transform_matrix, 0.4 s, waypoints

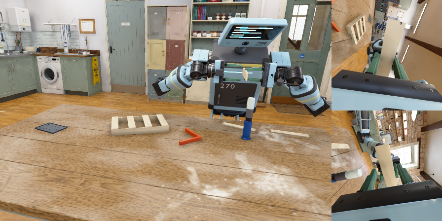R 469 -20 340, -1 100 0, 0 0 100, 56. L 504 15 341, 0 -100 0, 0 0 100, 36. Base. Camera 1631 -119 491, -93 -22 -31, -23 97 2
right matrix: -1.000 -0.004 -0.010 0.469 -0.010 0.000 1.000 -0.020 -0.004 1.000 0.000 0.340; gripper: 0.056
left matrix: 1.000 0.004 0.003 0.504 0.003 0.001 -1.000 0.015 -0.004 1.000 0.001 0.341; gripper: 0.036
base: 0.000 0.000 0.000

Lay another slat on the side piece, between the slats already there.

right matrix: -1.000 -0.004 -0.009 0.468 -0.009 0.000 1.000 -0.004 -0.004 1.000 0.000 0.340
left matrix: 1.000 0.003 0.004 0.504 0.004 0.001 -1.000 0.015 -0.003 1.000 0.001 0.341; gripper: 0.001
